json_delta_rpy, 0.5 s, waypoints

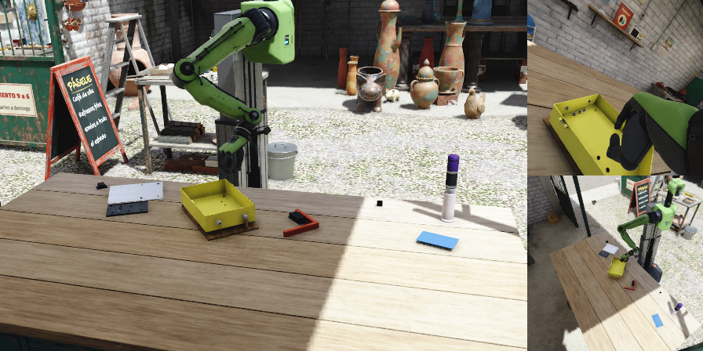R 165 -517 902, 3 -24 -97, -20 -95 23, 3, tips 17 34 107, 18 60 108, 7 44 74, -10 40 66. Base. Camera 1168 -1989 1590, -47 80 -37, 87 50 -3

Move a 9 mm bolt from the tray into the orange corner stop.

{"arm": {"position": {"x": -25.3, "y": -4.6, "z": -2.8}, "rotation": {"roll": -0.8, "pitch": -0.2, "yaw": -1.9}, "thumb": {"thumb_x": 0.1, "thumb_y": -0.2, "thumb_z": 0.0}, "index": {"index_x": 0.0, "index_y": -0.3, "index_z": 0.0}, "middle": {"middle_x": 0.0, "middle_y": 0.0, "middle_z": 0.1}, "ring": {"ring_x": 0.0, "ring_y": 0.3, "ring_z": -0.5}}, "base": {"forward": -0.1, "left": 0.0, "turn_left": -17.0}}
